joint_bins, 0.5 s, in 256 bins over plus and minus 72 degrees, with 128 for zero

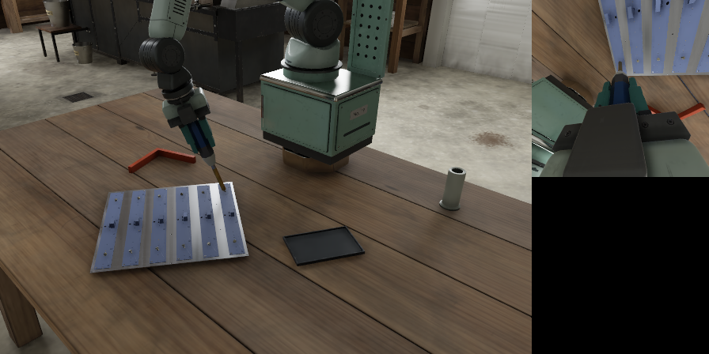R joints 22 41 17 117 -6 42 -56, 361 -53 147, -28 16 -95, 76 -56 -32, 31. Camera 975 748 609, -63 -61 -48, -70 72 0

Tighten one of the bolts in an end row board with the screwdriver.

128 128 128 128 128 128 128 0
